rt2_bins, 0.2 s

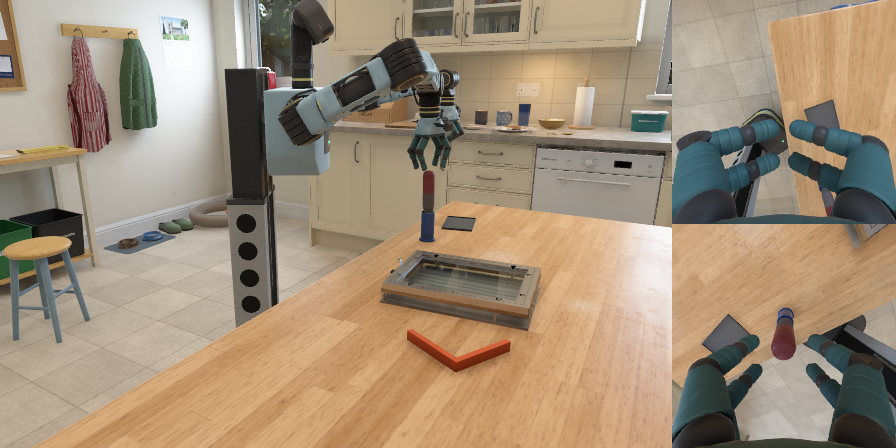R 417 -19 233, 4 1 -100, -86 -50 -3, 50, tips 19 -33 131, 19 33 131, -19 33 131, -19 -33 131. L 516 327 242, 0 0 -100, 77 -64 0, 8, tips 19 12 109, 19 -12 109, -19 -12 109, -19 12 109. Base. Camera 198 -1501 485, -4 96 -28, 100 3 -1

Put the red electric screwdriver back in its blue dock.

0 128 129 133 128 128 128 142 128 128 128 128 128 128 128 128 128 128 128 128 128 128 128 128 128 128 236 128 128 128 128 128 128 128 128 128 128 128 128 128 128 128
